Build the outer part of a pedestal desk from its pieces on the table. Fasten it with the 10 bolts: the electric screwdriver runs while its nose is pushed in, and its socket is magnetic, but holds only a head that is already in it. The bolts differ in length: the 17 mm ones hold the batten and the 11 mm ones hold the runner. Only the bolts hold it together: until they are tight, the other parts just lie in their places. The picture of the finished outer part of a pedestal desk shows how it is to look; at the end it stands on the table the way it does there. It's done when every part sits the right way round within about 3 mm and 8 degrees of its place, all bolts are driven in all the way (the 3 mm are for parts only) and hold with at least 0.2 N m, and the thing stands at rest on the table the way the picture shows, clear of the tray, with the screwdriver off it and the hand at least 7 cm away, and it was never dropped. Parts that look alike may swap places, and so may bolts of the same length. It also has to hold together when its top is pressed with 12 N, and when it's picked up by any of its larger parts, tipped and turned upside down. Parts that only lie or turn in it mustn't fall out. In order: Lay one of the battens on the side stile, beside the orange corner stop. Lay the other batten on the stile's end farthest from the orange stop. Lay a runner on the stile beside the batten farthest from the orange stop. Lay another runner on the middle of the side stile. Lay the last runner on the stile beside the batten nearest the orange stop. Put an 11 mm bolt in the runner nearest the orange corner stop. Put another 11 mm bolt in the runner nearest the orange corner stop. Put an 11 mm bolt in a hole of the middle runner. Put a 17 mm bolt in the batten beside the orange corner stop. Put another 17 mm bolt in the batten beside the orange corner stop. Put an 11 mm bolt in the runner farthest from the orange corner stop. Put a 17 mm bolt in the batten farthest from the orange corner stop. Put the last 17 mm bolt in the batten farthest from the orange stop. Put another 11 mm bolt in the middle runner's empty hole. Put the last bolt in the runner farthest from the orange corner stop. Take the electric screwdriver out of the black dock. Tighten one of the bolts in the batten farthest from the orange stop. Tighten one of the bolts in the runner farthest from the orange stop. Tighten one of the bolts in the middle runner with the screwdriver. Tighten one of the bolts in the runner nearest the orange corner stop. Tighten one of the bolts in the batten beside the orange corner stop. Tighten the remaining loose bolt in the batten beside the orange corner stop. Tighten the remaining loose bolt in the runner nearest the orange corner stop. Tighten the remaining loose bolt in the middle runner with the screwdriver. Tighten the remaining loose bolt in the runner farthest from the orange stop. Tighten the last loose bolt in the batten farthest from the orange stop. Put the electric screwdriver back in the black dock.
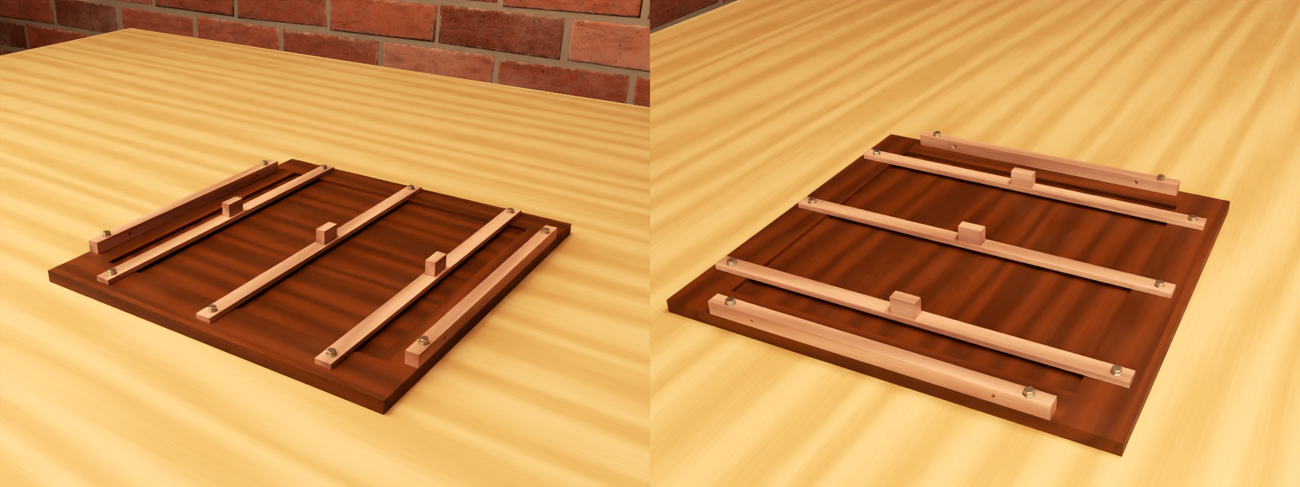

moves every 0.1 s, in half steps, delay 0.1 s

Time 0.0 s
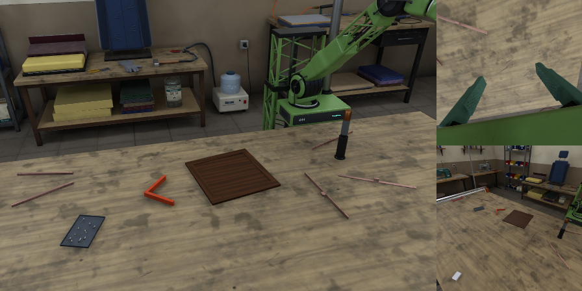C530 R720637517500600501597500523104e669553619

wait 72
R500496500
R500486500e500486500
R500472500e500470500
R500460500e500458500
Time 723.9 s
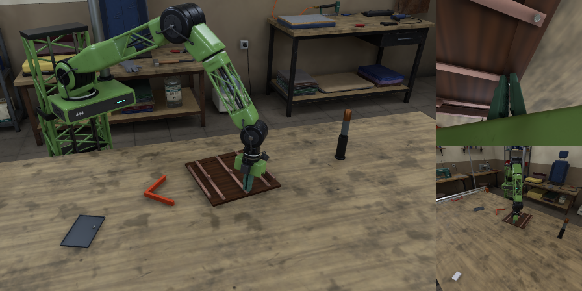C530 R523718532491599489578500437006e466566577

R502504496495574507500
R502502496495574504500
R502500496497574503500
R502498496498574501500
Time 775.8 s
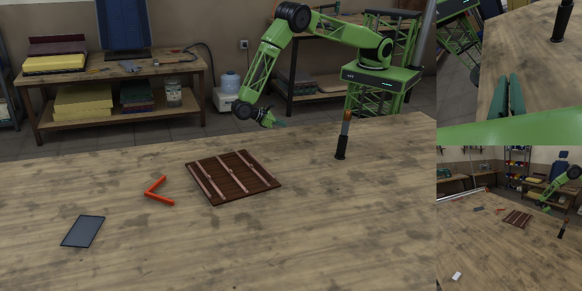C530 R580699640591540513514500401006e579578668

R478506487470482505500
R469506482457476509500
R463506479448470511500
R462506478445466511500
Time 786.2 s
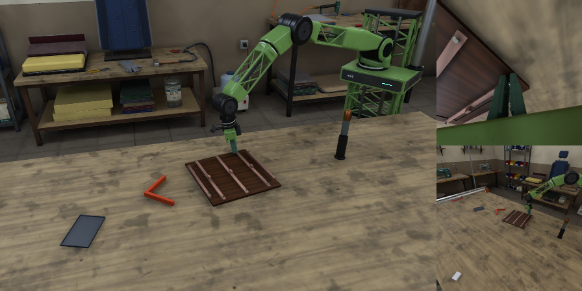C530 R516718604520598497510500599006e580589660

R503504503500576500500
R503504503502576499500
R504504505500576497500
R504504505500576500500
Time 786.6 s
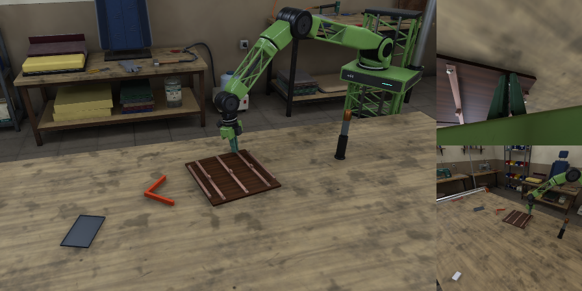C530 R516718605516598487561500579006e580583663

R505504503500576500500
R504504502502574499500
R504504502500574497500
R504504502502576499500
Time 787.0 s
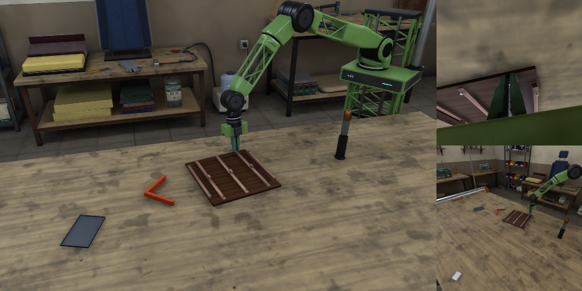C530 R516718605507598481594500535006e581577665

R504504502500576500500
R504504499500574500500
R504504499499570498500
R504504499500566497500
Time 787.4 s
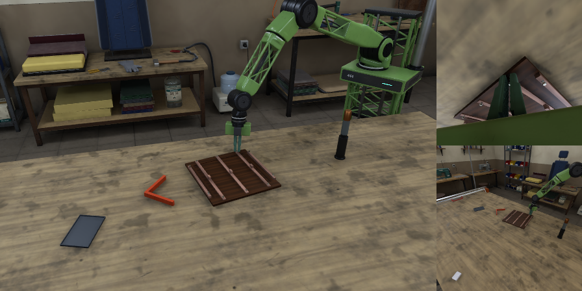C530 R516718605495598480598501481006e584572664

R504504499500562497500
R504504499500560500500
R504504499500558500500
R504504499500554497500
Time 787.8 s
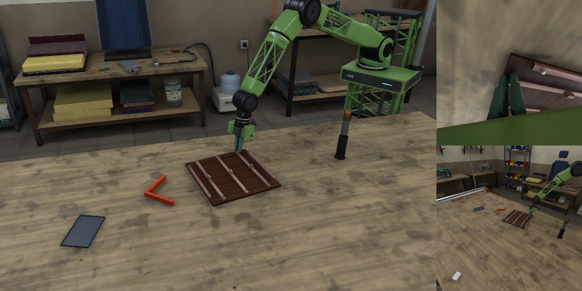C530 R517718605487598483580501440006e587569662

R503504497500554497500
R503504497500554497500
R503504497500556497500
R503504497500558494500
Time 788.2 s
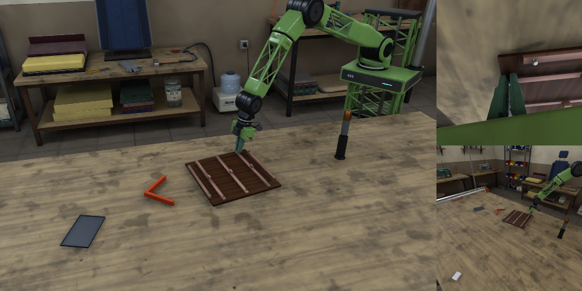C530 R517718605482598490550500414006e589569659

R503504497499562493500
R502504496501568492500
R502504496501572492500
R500504494499574493500
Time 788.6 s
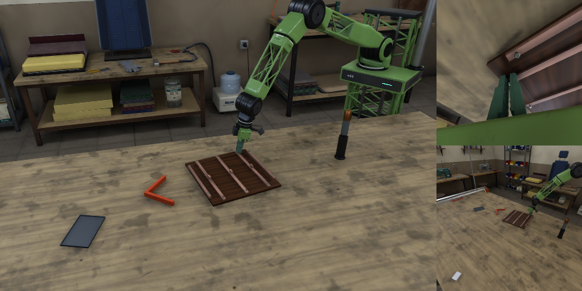C530 R517718605484599499505499400006e591571656

R499504496498576494500
R499504496497576497500
R498504494500576500500
R496504495500576500500
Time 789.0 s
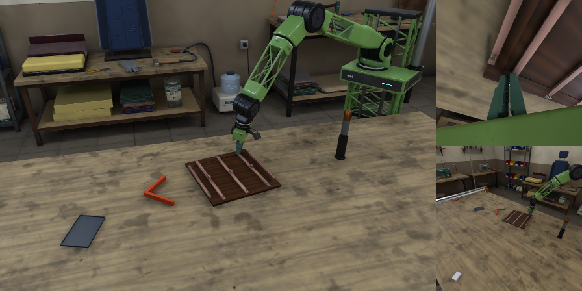C530 R518718604489599505452499412006e590575654

R496504495500576500500
R496504495498576501500
R495504497498576501500
R496504498498576501500
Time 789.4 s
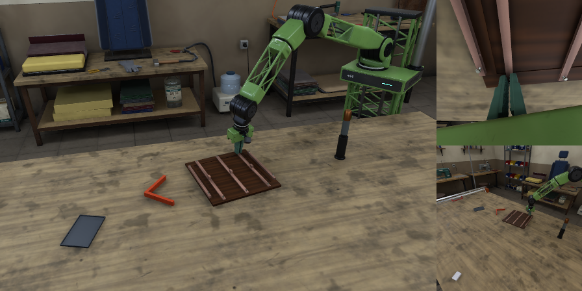C530 R517718604494599510413500451006e590579652

R494502500498576501500
R494500500500576500500
R496498501500574500500
R497498500498568501500
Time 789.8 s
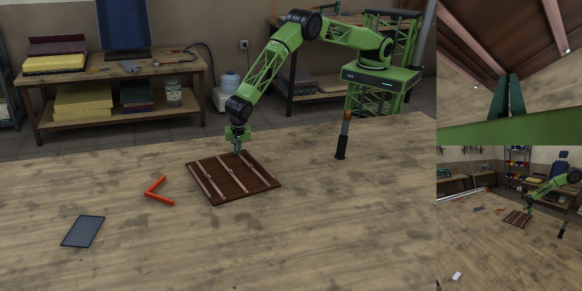C530 R517718604500599512400500504006e588583653

R497496500498556501500
R497496500500540500500
R499496498500526500500
hold
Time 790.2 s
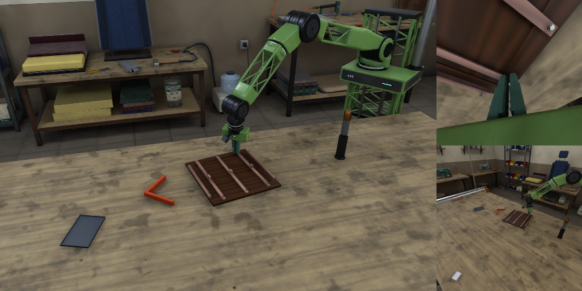C530 R516717604504599511408499540006e586585654

hold
hold
hold
hold
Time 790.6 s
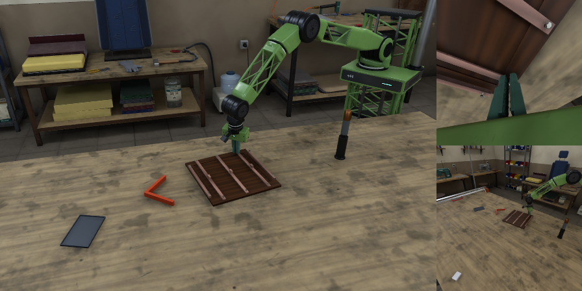C530 R516717604504599511409499542006e586585654

hold
hold
hold
hold
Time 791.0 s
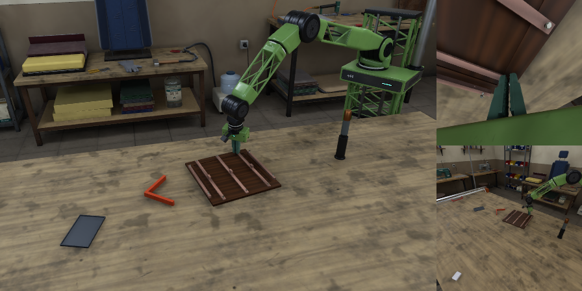C530 R516717604504599511409499542006e586585654

R500500500
hold
R500502500
R500502500
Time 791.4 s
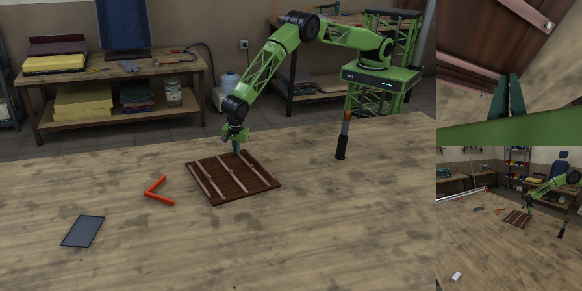C530 R516717604504599511409499542006e586585654

R500502500
hold
hold
hold
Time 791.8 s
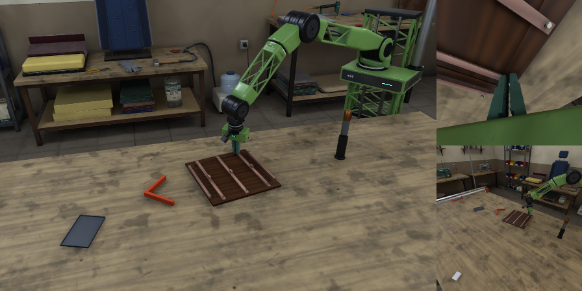C530 R516718604504599511409499542006e586585654

hold
hold
hold
hold
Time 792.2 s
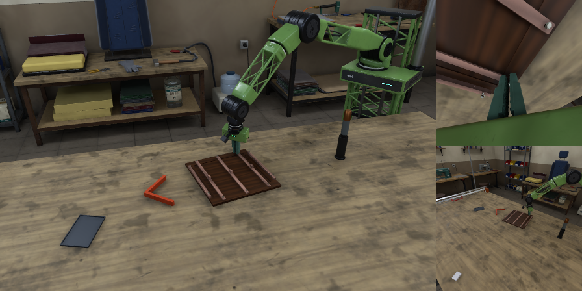C530 R516718604504599511409499542006e586585654

R500502500
hold
hold
hold
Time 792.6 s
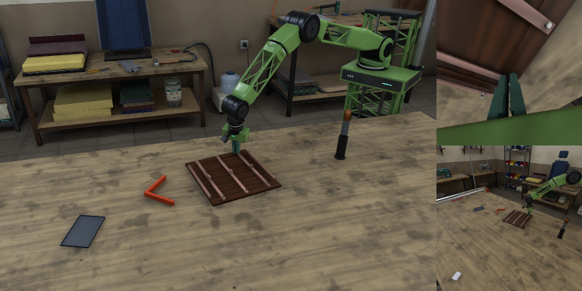C530 R516718604504599511409499542006e586585654

hold
hold
hold
hold
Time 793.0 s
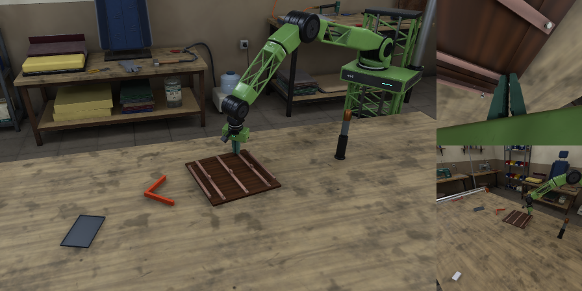C530 R516718604504599511409499542006e586585654

R500500500
R500500500500500500514
R500500500500500500505
hold
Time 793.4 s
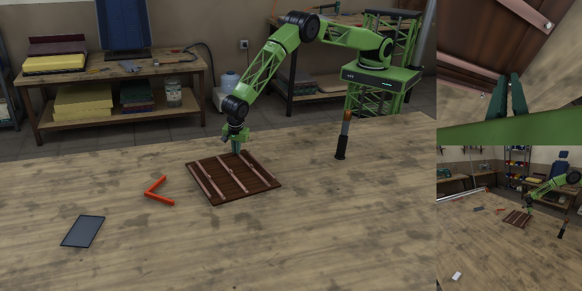C530 R516717604504599511409499542015e586585654

hold
R500498500
R500494500
R501486502500500500509
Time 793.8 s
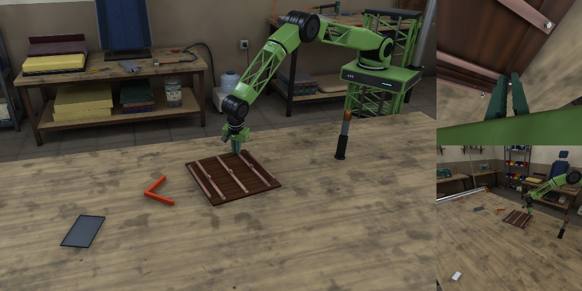C530 R516717604504599511409499542011e586585654

R503478503
R502476506500500500507
R502478506
R501488504
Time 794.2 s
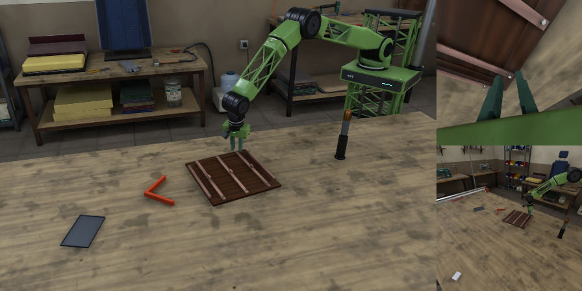C530 R517713604504599511409499542026e587582654

hold
R500500500
hold
hold
hold
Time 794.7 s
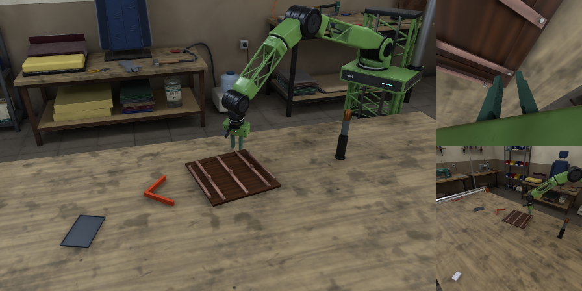C530 R517712605504599511409499542026e587580655

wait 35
R503496500500500500504
R510486499500498500500
R524470500499494498500
R541452498499492498500
R557436498497488500500
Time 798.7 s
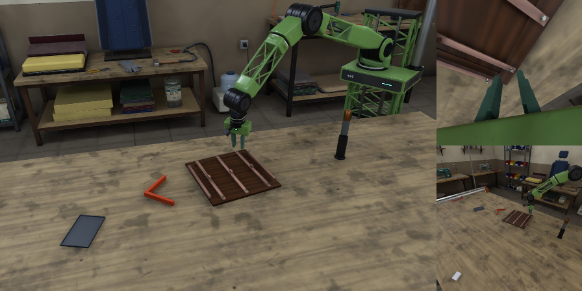C530 R520709605504599511409500541030e589576655

R568430496497486500500
R574426499497486500503
R574430499499484498500
R577430496499484498505
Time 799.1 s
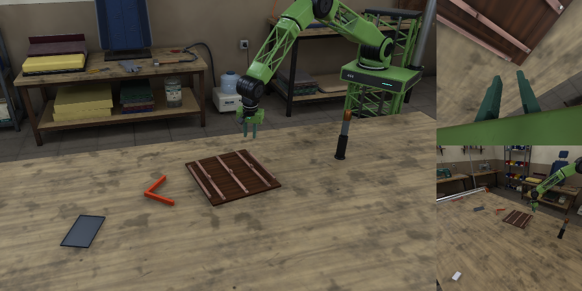C530 R533695604503600509405500532030e599558656

R578434495499484498500
R582434497499484498500
R585436497497482500500
R587438496497482500504
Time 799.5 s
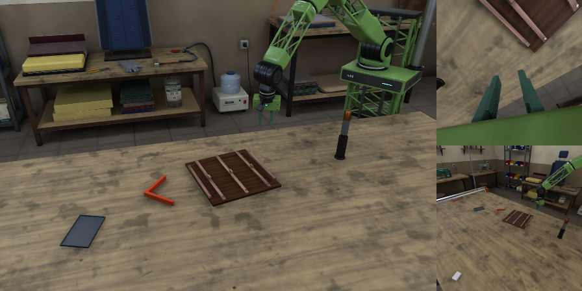C530 R550680603502600508402501520035e611540657

R590442496499482498500
R591448495499482498503
R592450496499480498500
R594454498497480500500
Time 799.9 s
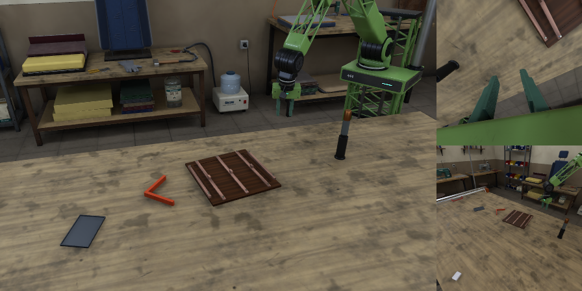C530 R569668602501600506400501506041e625525659

R595460496497480500500
R595464496499480498504
R597468495497480497500
R600476495497480497503
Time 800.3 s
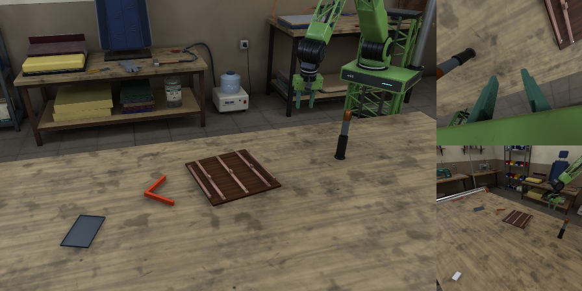C530 R589659601500600504400500491045e640513662

R604482494497480500500
R605488493497478500500
R605492495497478500500
R599500498497480497504
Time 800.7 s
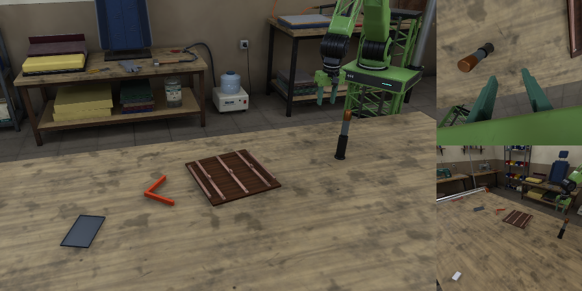C530 R611655600500600502403500476048e654505663

R592506496497482497500
R577508496499484498500
R553508496499488498500
R529506496
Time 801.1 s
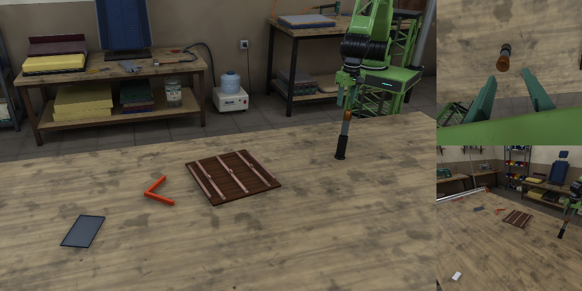C530 R630655599500600500407500463052e665501662

R511504501500498500500
hold
hold
hold
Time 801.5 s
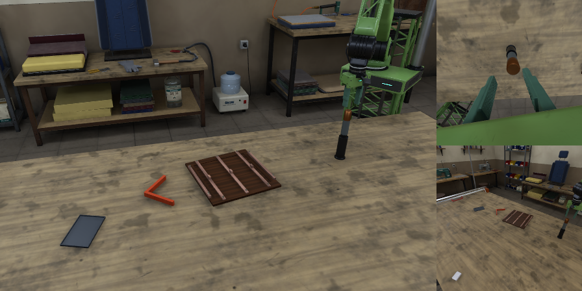C530 R634656599500600500408500460052e667501661

hold
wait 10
R499502498
R496508495
R495518494
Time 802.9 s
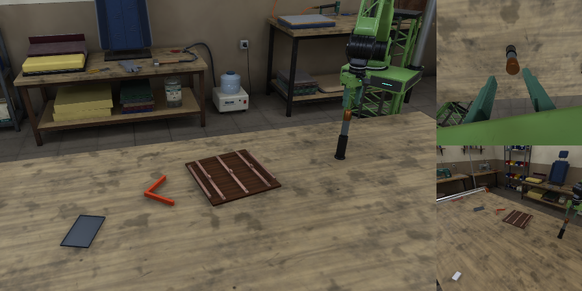C530 R634656599500600500408500460052e666501661

R493530492
R492542491
R493550495
R497552500
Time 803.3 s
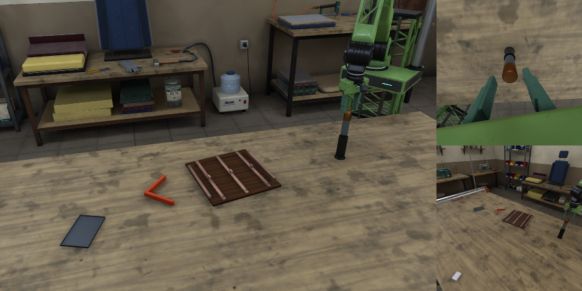C530 R632664597500600500408500460052e664505657

R500552500
R500550497
R500546497
R500540500
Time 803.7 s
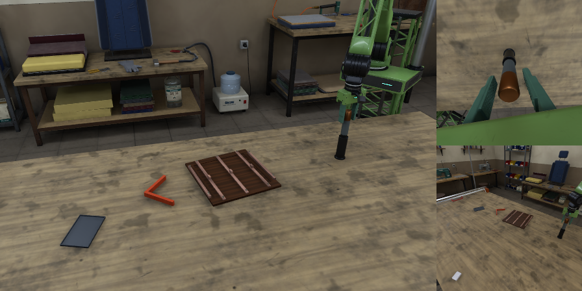C530 R632675597500600500408500460052e660511650

R501530502
R500518500
hold
hold
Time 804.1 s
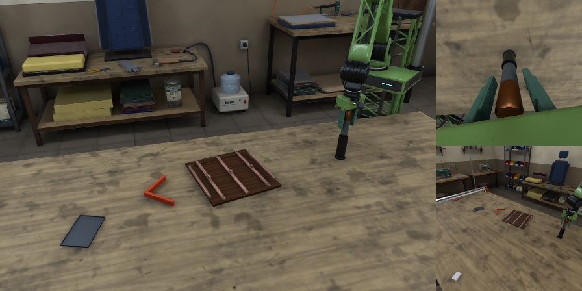C530 R632680597500600500408500460052e658516647

R500500500500500500468
hold
hold
hold
hold
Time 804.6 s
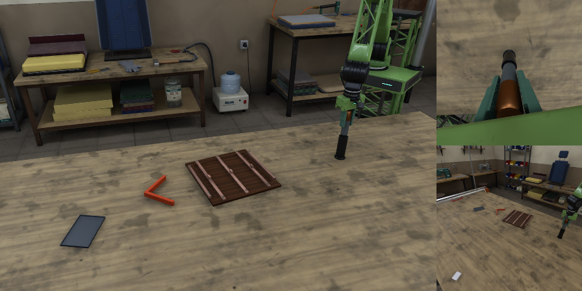C530 R632680597500600500408500460030e658516647

hold
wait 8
R500498500
R500490500
R500476500
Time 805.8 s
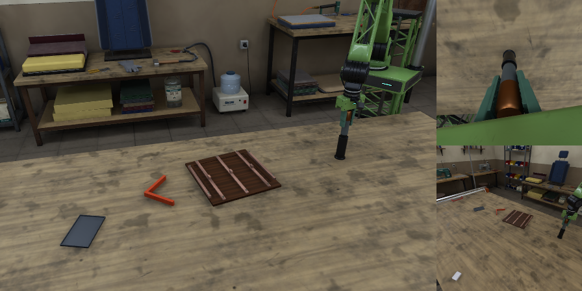C530 R632680597500600500408500460030e658516647

R500458500
R500440500
R501430502
R500422500
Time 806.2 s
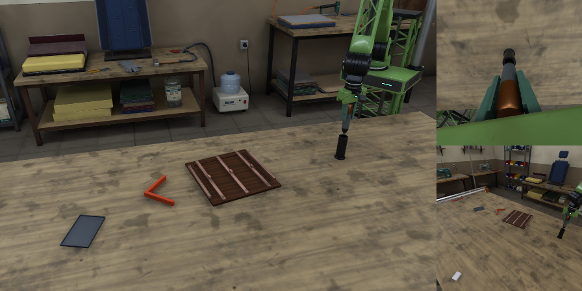C530 R632670597500600500408500460030e661511651

R499418498
R490418495500504500500
R473428487500508500500
R452446476500514500500
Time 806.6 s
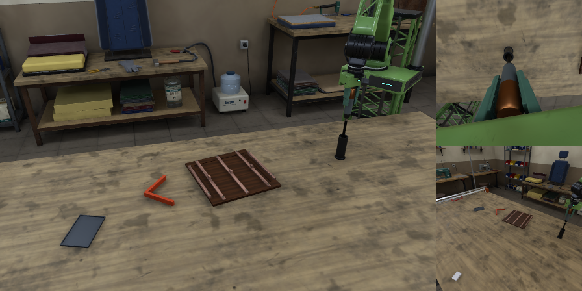C530 R631653597500600500408500462030e665502660

R429466464500520500500
R412482457498524501500
R402494453498528501500
R402502453498528501500
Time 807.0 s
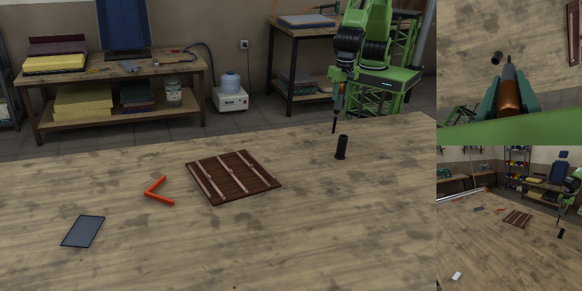C530 R615647589500600500403500476030e660503661

R402508453498528501500
R404514454498528501500
R405520453500528500500
R405524453498526501500
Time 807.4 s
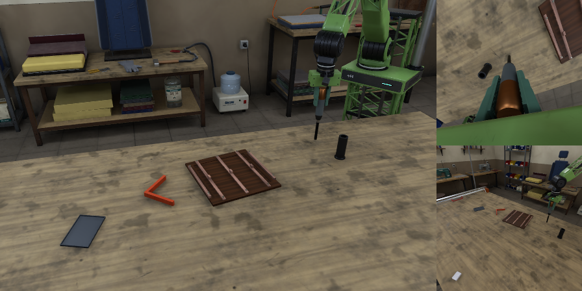C530 R594649579500600500400500497030e648514655

R405530453498526501500
R408532456498526501500
R406536457498526501500
R409540457500526503500
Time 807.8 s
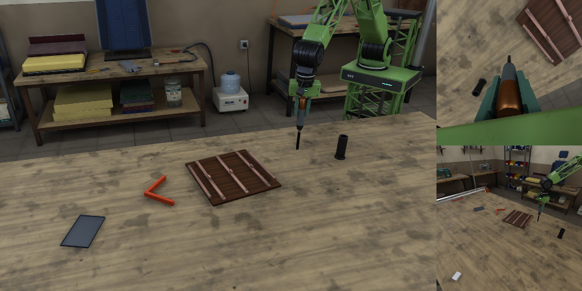C530 R574656569500600500401500517030e635528648

R418546458500524503500
R427548463498522501500
R444546472498516501500
R464540481498510501500
